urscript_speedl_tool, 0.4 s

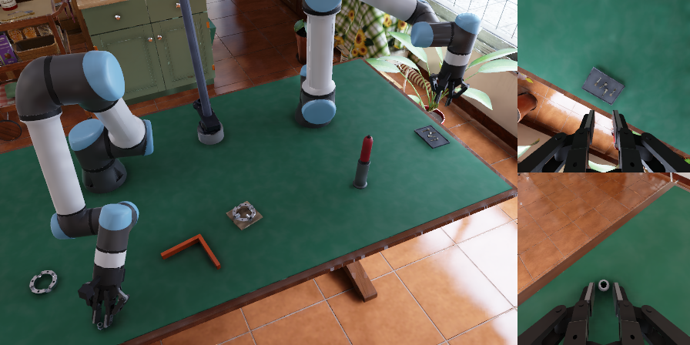R -451 1036 519, -21 79 -58, -94 0 34, 26. L 620 887 1235, 0 100 0, -80 0 60, 26. Camera 1825, -3 71 71, 100 4 0

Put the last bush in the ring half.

speedl(in_tool([0.000, 0.000, 0.000, 0.00, 0.00, 0.00]), a=5) # right
rq_move(233) # right
speedl(in_tool([0.000, 0.000, 0.000, 0.00, 0.00, 0.00]), a=5) # left
rq_move(178) # left
